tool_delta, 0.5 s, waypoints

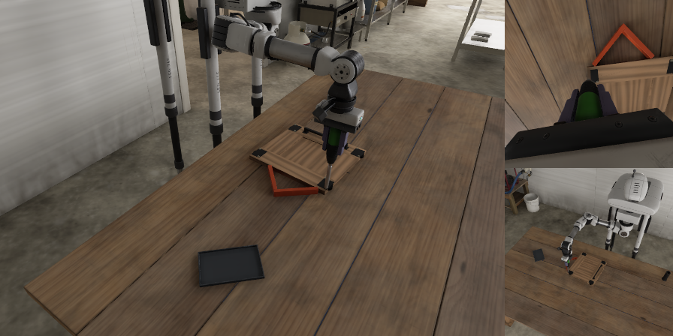R 221 512 773, 0 100 0, -83 0 56, 32. Base. Camera 672, 0 60 80, 100 0 0

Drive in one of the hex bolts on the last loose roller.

R500500505500500500468 B500500500
